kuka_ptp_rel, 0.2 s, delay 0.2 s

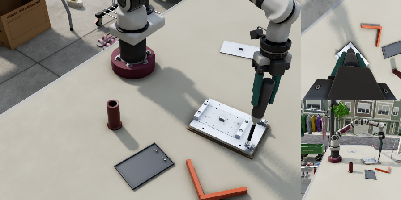R joints 8 47 54 -30 86 8, 541 -96 212, 11 -9 -99, -64 -77 0, 33. Camera 716 -785 821, -45 57 -69, 77 63 1

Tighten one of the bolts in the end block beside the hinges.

PTP_REL {A1 0.04, A2 -0.03, A3 0.40, A4 0.17, A5 -0.47, A6 0.17}
GRIP(0.6)
